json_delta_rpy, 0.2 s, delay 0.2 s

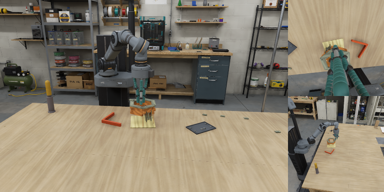R 571 305 173, 0 0 -100, 64 -77 0, 20. Base. Camera 1679 417 595, -94 -8 -33, -9 100 0

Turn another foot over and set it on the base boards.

{"arm": {"position": {"x": 0.4, "y": 0.5, "z": -5.9}, "rotation": {"roll": 0.2, "pitch": 0.0, "yaw": -0.2}, "grip": 0.11}}
